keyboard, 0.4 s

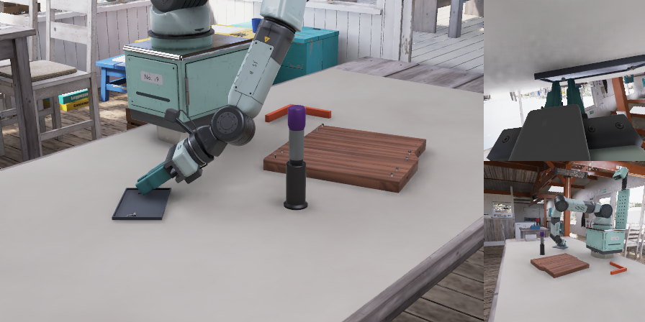R -208 559 1391, -83 56 3, -3 0 -100, 13. Camera 583, -1 34 94, 100 1 0

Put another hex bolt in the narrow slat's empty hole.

> f2 s1
